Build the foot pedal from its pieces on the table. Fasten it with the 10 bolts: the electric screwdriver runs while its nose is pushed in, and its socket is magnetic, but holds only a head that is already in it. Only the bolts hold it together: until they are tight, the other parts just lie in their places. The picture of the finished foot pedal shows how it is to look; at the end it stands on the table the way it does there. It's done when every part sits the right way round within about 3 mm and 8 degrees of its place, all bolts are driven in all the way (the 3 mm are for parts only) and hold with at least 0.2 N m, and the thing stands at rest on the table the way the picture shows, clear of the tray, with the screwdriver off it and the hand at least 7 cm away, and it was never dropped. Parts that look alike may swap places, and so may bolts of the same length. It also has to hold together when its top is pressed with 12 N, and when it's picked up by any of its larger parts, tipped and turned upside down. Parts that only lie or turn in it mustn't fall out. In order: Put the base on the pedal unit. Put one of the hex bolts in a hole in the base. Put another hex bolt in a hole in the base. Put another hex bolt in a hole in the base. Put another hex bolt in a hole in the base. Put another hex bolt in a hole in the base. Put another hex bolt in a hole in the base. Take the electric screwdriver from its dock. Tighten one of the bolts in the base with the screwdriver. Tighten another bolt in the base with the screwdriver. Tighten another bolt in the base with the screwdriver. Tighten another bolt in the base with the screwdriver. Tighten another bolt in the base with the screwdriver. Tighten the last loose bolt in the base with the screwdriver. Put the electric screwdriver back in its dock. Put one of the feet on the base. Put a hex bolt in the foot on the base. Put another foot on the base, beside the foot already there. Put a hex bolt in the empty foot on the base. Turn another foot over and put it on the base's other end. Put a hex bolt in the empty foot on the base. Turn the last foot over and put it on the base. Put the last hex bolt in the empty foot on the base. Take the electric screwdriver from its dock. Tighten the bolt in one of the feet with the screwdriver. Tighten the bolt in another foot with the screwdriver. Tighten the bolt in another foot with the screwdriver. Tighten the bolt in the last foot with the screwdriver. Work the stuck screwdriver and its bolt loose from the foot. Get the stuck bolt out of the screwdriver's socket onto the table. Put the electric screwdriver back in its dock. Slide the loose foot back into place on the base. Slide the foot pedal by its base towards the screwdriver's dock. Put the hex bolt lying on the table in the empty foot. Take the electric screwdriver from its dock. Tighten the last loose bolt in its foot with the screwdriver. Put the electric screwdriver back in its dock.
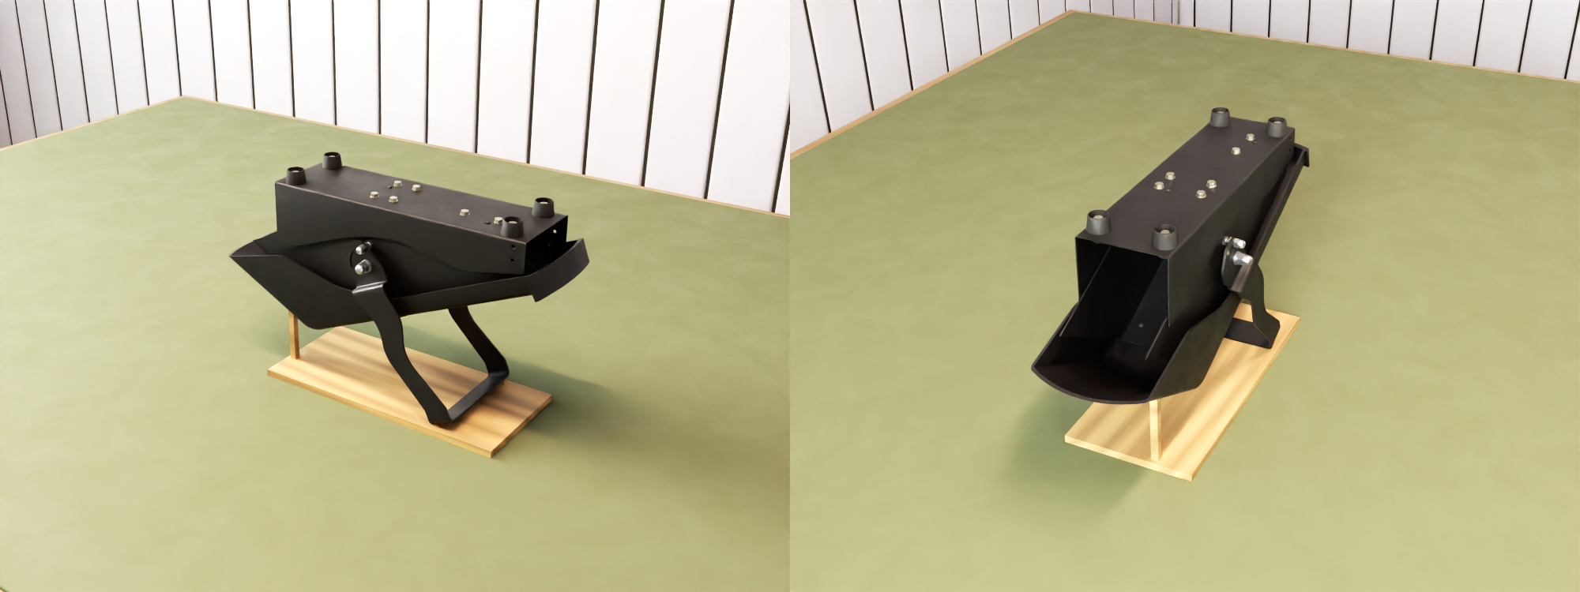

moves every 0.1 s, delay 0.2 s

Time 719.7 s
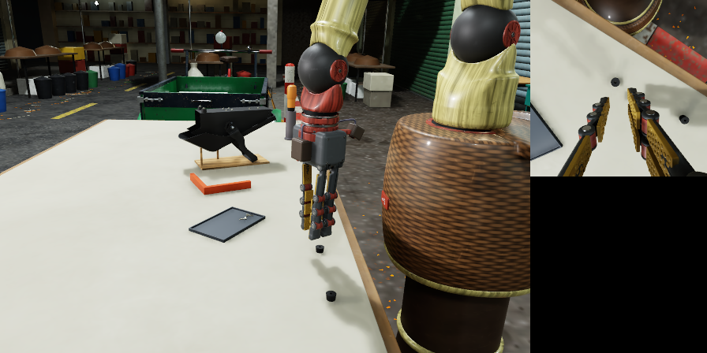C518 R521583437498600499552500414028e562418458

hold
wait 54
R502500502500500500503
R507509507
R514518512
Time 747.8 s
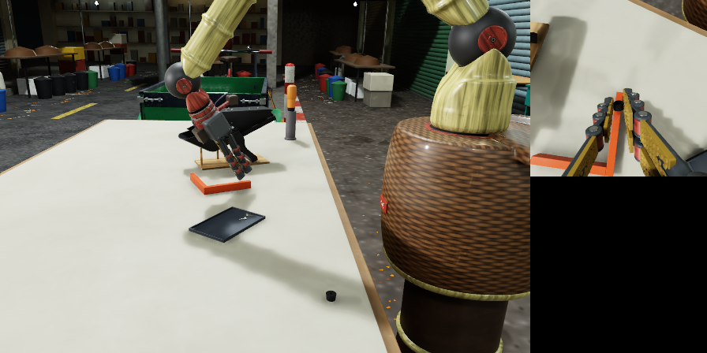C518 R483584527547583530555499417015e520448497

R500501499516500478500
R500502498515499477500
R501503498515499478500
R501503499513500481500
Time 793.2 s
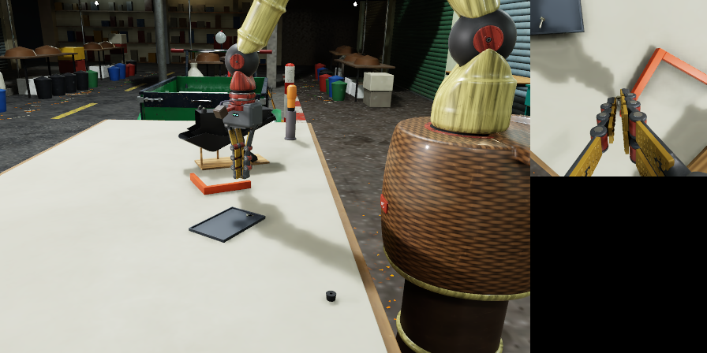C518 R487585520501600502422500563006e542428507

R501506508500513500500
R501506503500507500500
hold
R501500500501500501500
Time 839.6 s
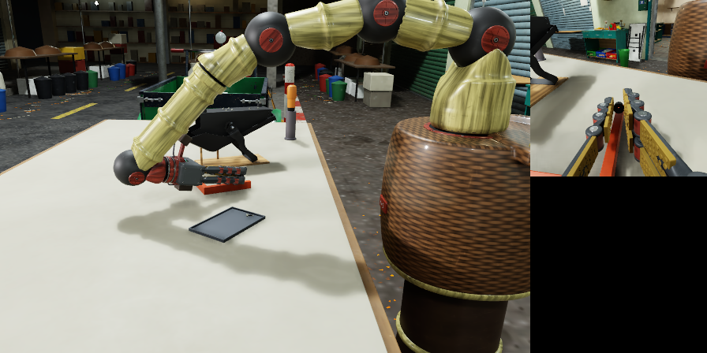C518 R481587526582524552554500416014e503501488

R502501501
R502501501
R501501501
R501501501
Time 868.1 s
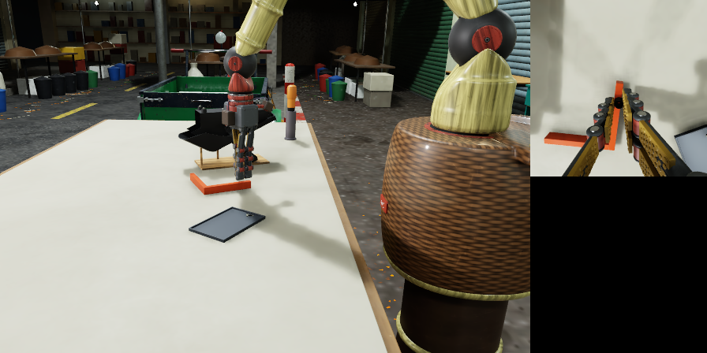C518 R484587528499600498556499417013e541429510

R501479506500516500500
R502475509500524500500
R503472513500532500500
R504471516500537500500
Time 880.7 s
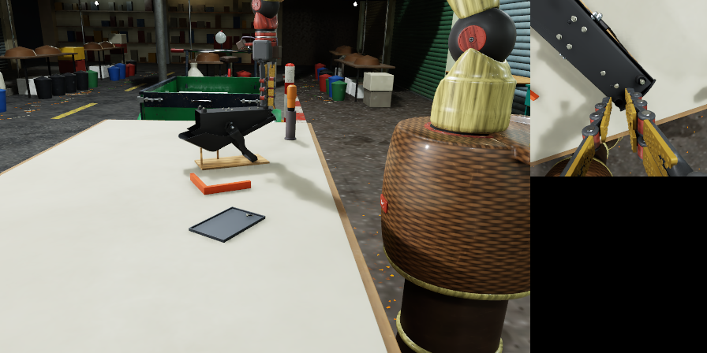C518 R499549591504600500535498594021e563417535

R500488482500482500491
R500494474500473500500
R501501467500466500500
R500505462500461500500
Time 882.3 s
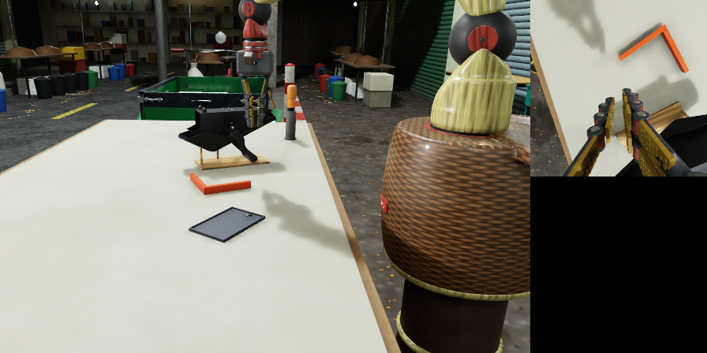C518 R495556540500600503400499506012e562411512

R492517454499458500500
R494518453499459500500
R495518452499459500500
R495518451499459501500
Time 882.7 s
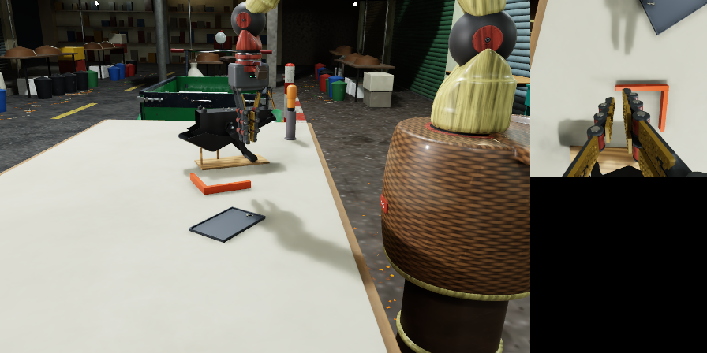C518 R491563523499600503413500450012e557414505

R495519452499459501500
R495520453499459500500
R496521453499459500500
R497520452499459500500
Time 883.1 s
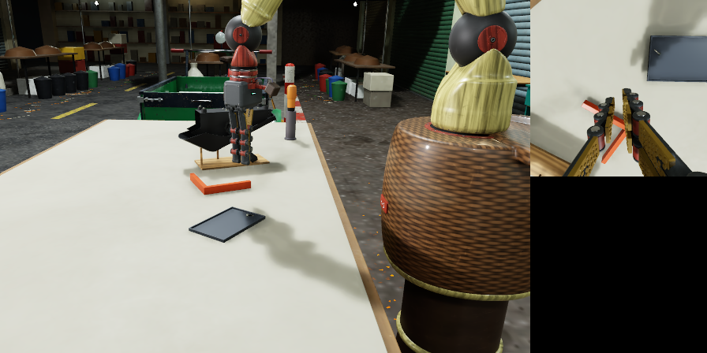C518 R488571505497600502454500411012e551417497

R499518453499460500500
R500516458498464501500
R501516466498471500500
R501513478499480500500
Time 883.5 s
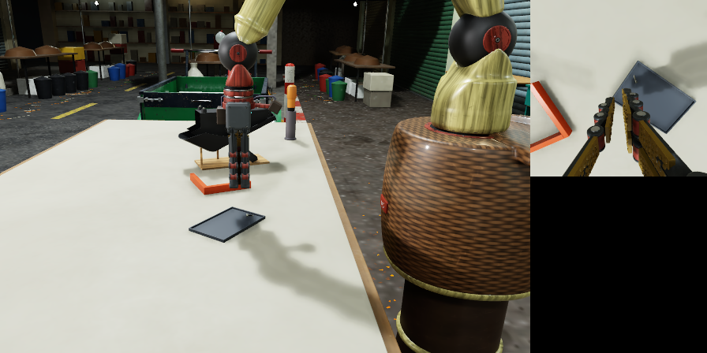C518 R485580486498600500509501400012e545422487

R500509488499488500500
R501504496499495501500
hold
hold
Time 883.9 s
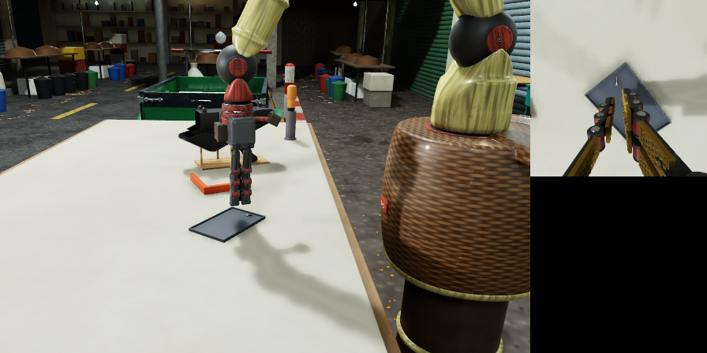C518 R485585478499600499534499406012e542426482

hold
hold
hold
hold
hold
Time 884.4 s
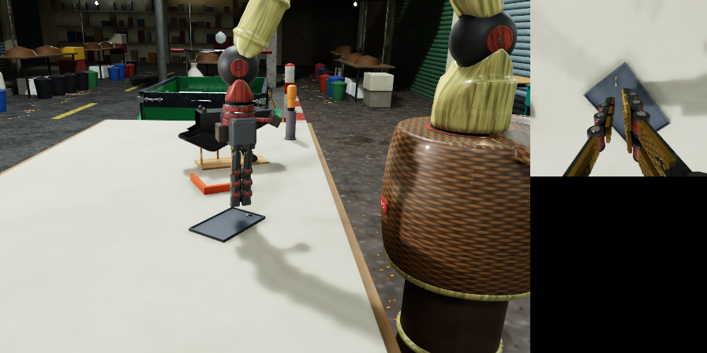C518 R485585478498600498534499406012e542426482

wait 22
R504503502
R508510505
R510514506
R509512506
R506508504
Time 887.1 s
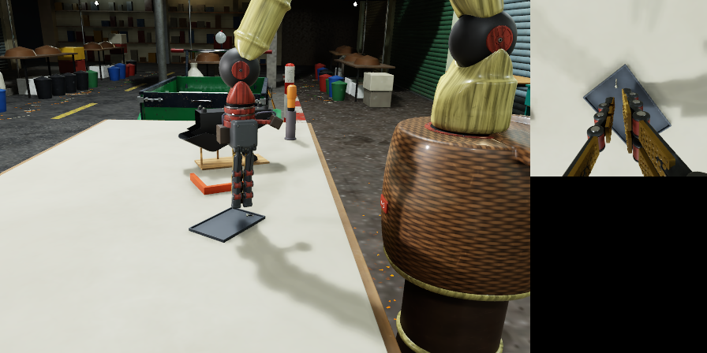C518 R486587478498600498534499406012e541427482

R503506502
R501505501
R500505501
R500503501
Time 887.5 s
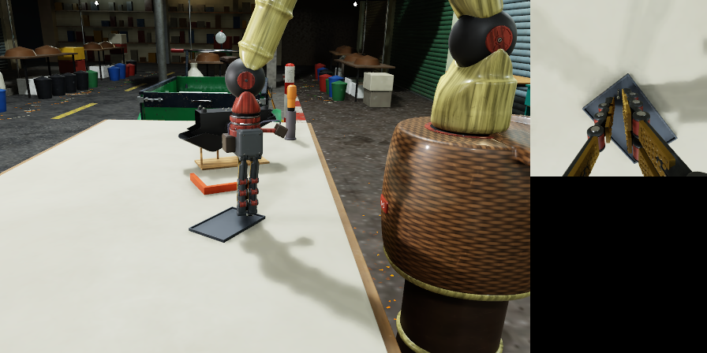C518 R488592480498600498534499406012e540430482

R500502501
R501501501
hold
hold
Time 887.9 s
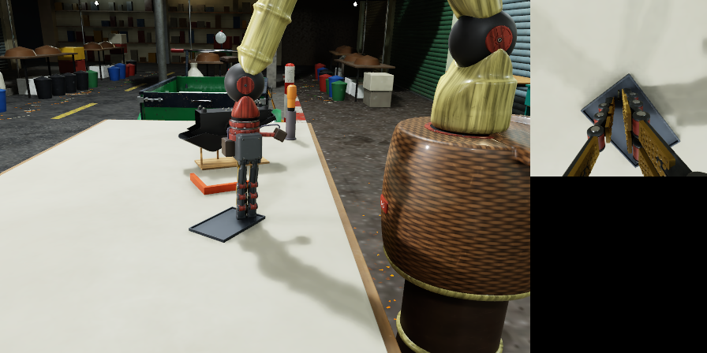C518 R488594480498600498534499406012e539431482

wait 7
R501499500500500500488
hold
hold
R501499501
hold
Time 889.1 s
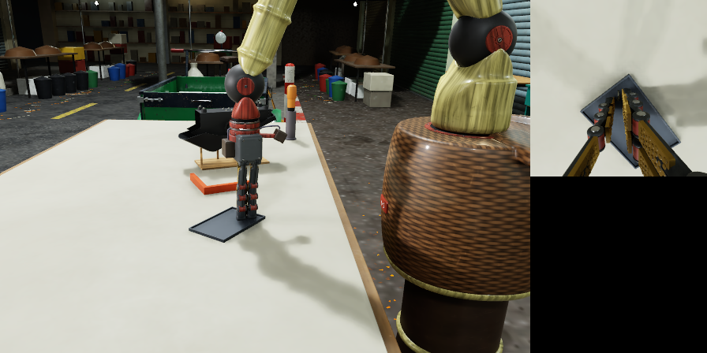C518 R488594480498600499534499406012e538431482

hold
hold
hold
hold
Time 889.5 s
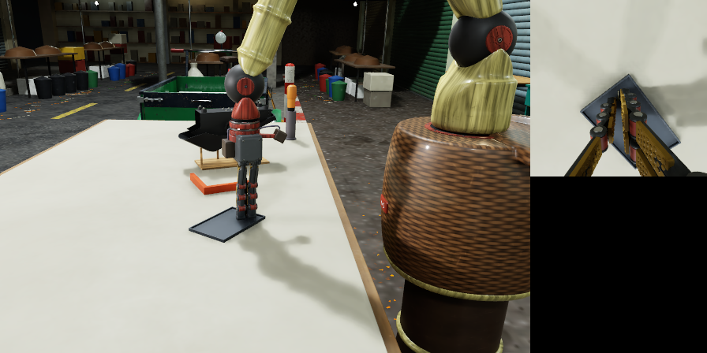C518 R488594480498600498534499406006e538431482

hold
R501497501
R501496501
R501493500
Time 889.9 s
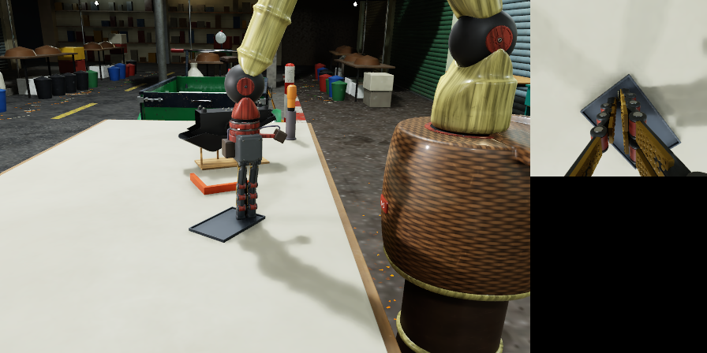C518 R488594480498600499534499406006e538431482

R501490500
R500487501
R500487501
R500490501
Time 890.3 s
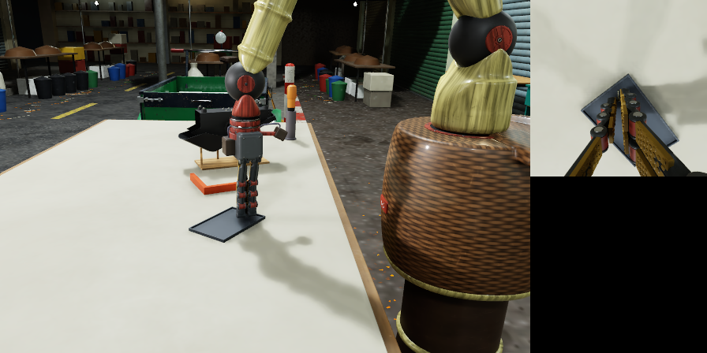C518 R488592480498600499534499406006e539430482

R501494501
hold
hold
hold
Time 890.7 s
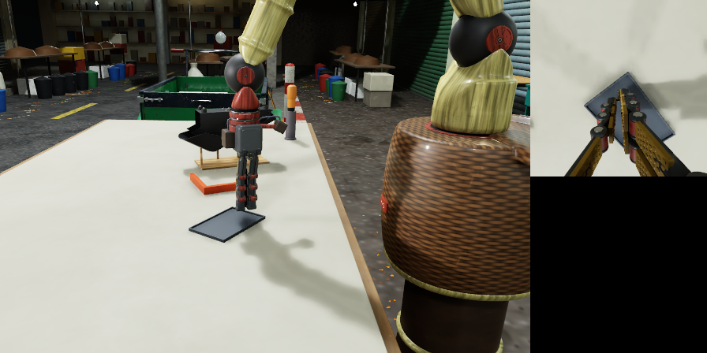C518 R488589480498600499534499406006e541428483

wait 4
R501498502500499500500
R500495506
R499492514500498500500
R497490526500496500500
R497490538500494500500
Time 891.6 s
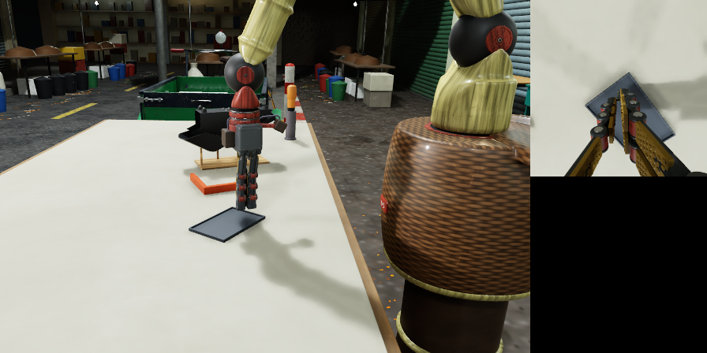C518 R488589481498600499535499406006e541428483

R496491546500493500500
R495493550500493500500
R494496553500493500500
R494498554501492500500
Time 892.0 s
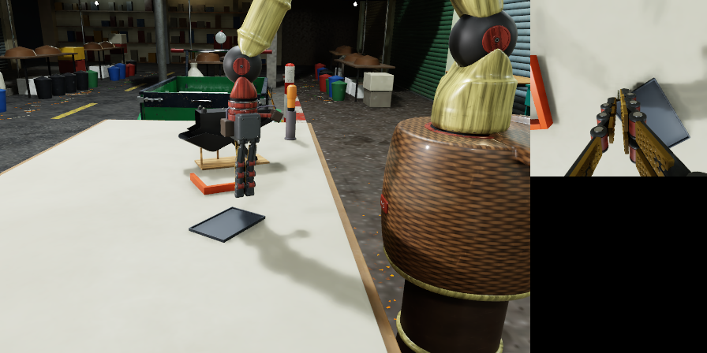C518 R486585494498600498541499409006e543426491

R494499552501492500500
R495500548501493500500
R496503539501494500500
R498506528501496500500
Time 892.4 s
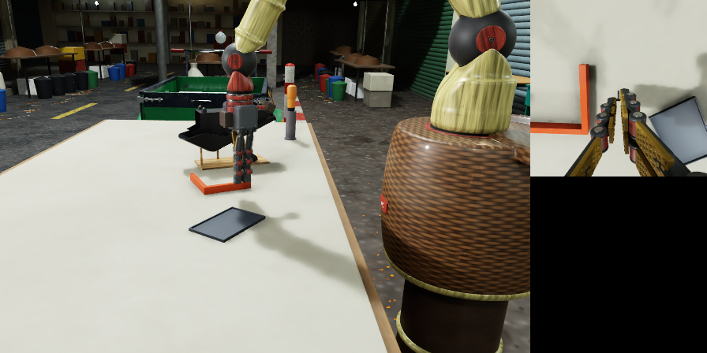C518 R484585514499600497551498414006e542427503

R499507515
R500507506501499501500
hold
hold
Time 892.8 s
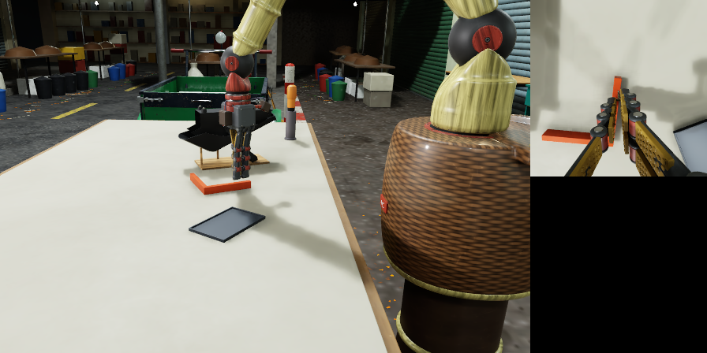C518 R482587527499600497556498417006e540430510

R501498500500500500500
hold
hold
hold
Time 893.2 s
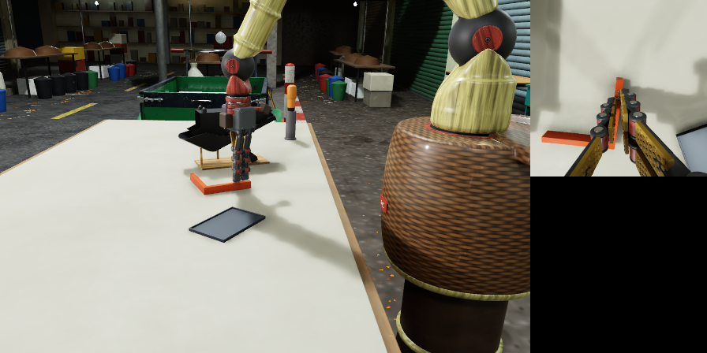C518 R482588527499600498556499417006e540431510

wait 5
R501500499500499500500
R501502498500497500500
R501503498500497500500
R500503499
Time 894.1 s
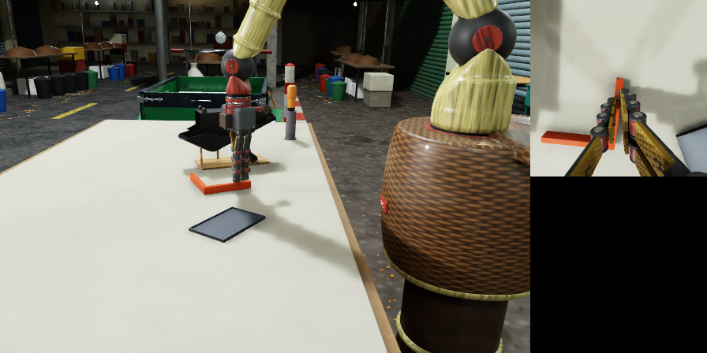C518 R482589527499600498557499418006e540431510

R500501499
R501500499500500500514
R501499500500499500505
hold
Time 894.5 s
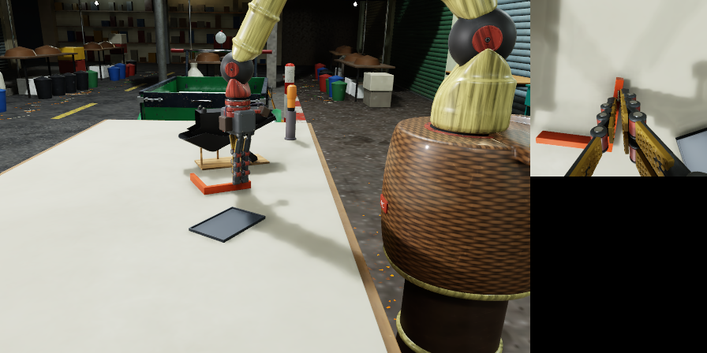C518 R482590526499600498559498419006e539432510

R501499500500500501500
hold
hold
R501499500
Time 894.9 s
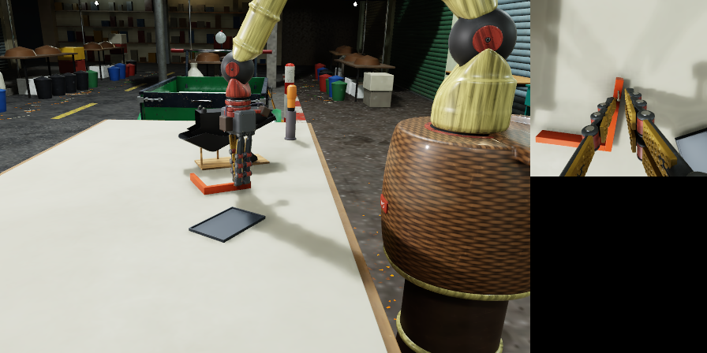C518 R482590526498600498559499419019e539432510

hold
hold
hold
hold
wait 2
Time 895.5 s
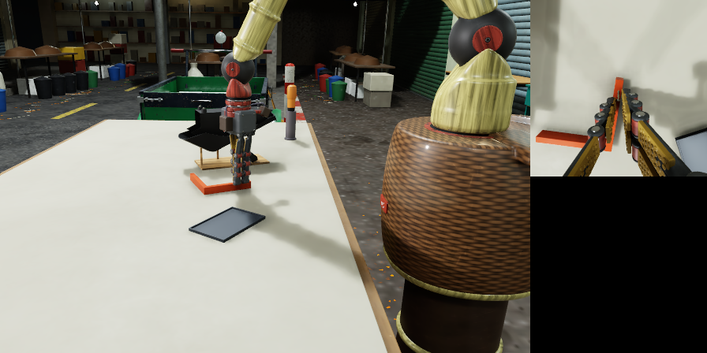C518 R482590526498600498559499419011e539432510

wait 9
R501497500500500499500
R501495500501500498500
R501493500503500495505
R501492500507501491500
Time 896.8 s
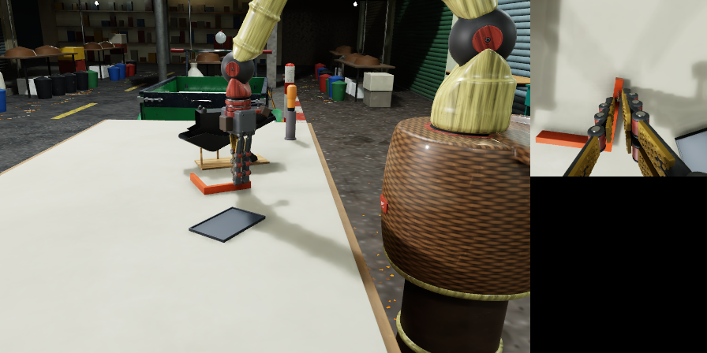C518 R482590527499600498559498419011e539432510

R502492500511501486500
R502494500514501481500
R502496500515502478504
R501497500516502477496
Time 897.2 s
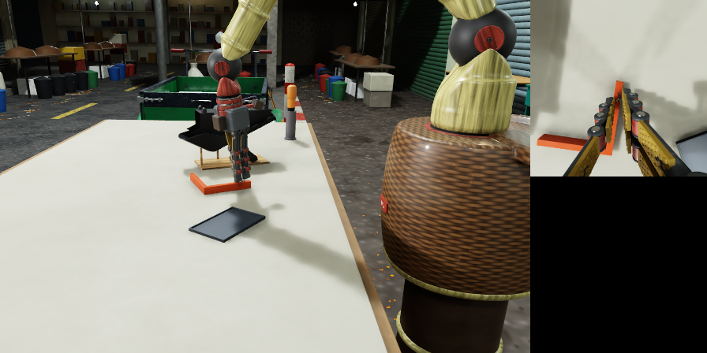C518 R483587527514599508558499419014e536433506

R502497500517502477500
R502498500517501477500
R501499499516500477500
R499501498516500477500
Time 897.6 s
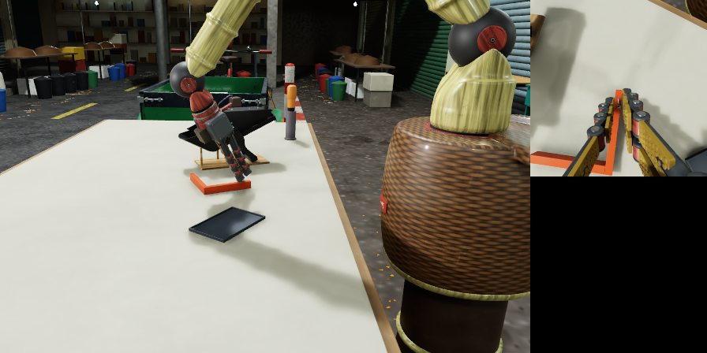C518 R483586527543586527555499417013e524445499

R499502498516500477500
R499502499516500477500
R500503499515500477500
R500504499515500478500
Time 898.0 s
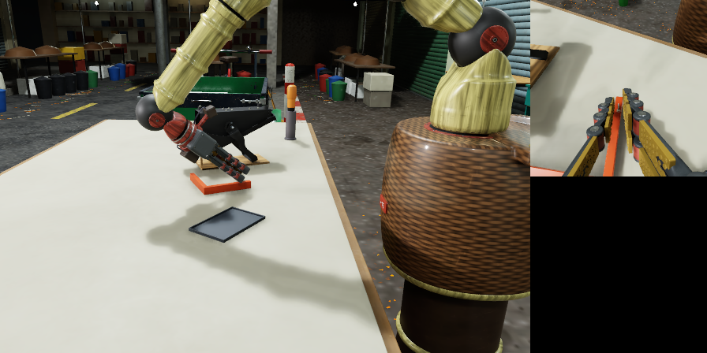C518 R482586526567561543555499416013e511466492

R501505499513500481500
R501505500510499485500
R501503501507499491500
hold
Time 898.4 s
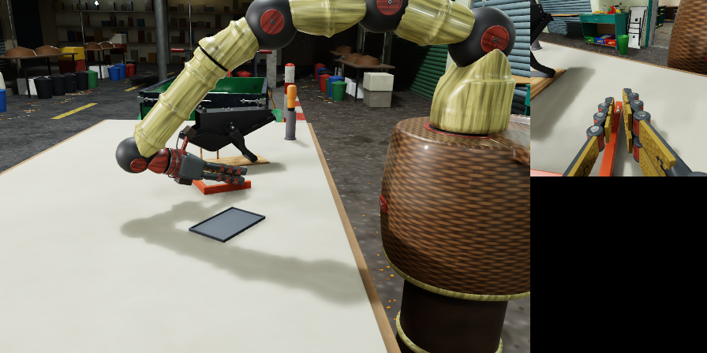C518 R481587526580532551554499416013e504493488

R502499501501500499500
hold
hold
hold
